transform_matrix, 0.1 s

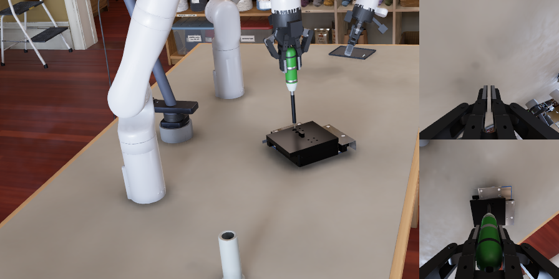R 377 -33 259, 2 -2 -100, 76 64 0, 31. L 426 558 87, -31 -42 -86, 23 -91 36, 6. Camera 810 -1582 851, -36 82 -44, 93 35 -12
right matrix: -0.644 0.765 0.019 0.377 0.765 0.644 -0.020 -0.033 -0.028 0.002 -1.000 0.259; gripper: 0.031
left matrix: 0.924 0.227 -0.307 0.426 0.084 -0.905 -0.416 0.558 -0.372 0.359 -0.856 0.087; gripper: 0.006

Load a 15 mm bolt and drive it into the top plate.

right matrix: -0.644 0.765 0.019 0.377 0.765 0.644 -0.020 -0.033 -0.028 0.002 -1.000 0.260; gripper: 0.000
left matrix: 0.861 0.436 -0.263 0.431 0.317 -0.863 -0.394 0.594 -0.399 0.256 -0.881 0.088; gripper: 0.008
